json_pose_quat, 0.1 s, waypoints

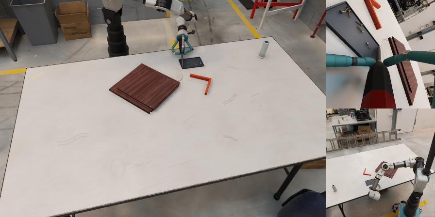R 555 -119 793, 30 -91 -29, -77 -41 49, 17, tips 0 -17 166, 11 6 166, -13 9 166. Base. Camera 903 -1390 1783, -23 61 -76, 93 36 1
{"arm": {"position": [0.555, -0.119, 0.793], "rotation": [0.465, 0.752, -0.280, 0.375], "gripper": 0.017, "thumb": [0.000, -0.017, 0.166], "index": [0.011, 0.006, 0.166], "middle": [-0.013, 0.009, 0.166]}, "base": [0.000, 0.000, 0.000]}

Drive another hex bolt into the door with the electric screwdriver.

{"arm": {"position": [0.557, -0.125, 0.790], "rotation": [0.463, 0.753, -0.281, 0.373], "gripper": 0.003, "thumb": [0.000, -0.001, 0.157], "index": [0.009, 0.003, 0.165], "middle": [-0.001, -0.007, 0.155]}}
